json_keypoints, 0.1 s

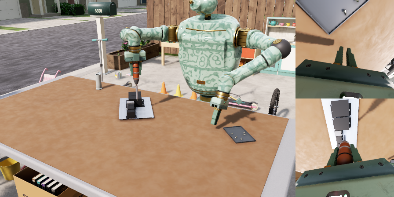R 545 -231 229, 1 1 -100, -72 69 0, 35. L 550 236 44, 38 -10 -92, 92 -9 39, 12. Base. Camera 1736 634 662, -77 -51 -37, -54 84 -3
{"right": {"points": [543.4, -232.6, 349.2, 564.5, -250.0, 229.2, 524.8, -211.9, 229.3]}, "left": {"points": [504.3, 248.3, 154.0, 564.8, 234.7, 50.0, 535.7, 237.5, 37.6]}, "base": [0.0, 0.0, 0.000]}

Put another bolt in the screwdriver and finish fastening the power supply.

{"right": {"points": [541.8, -245.3, 333.7, 550.2, -250.7, 213.7, 536.0, -236.7, 213.7]}, "left": {"points": [528.8, 282.0, 156.4, 568.3, 279.5, 42.0, 537.5, 274.0, 35.9]}}
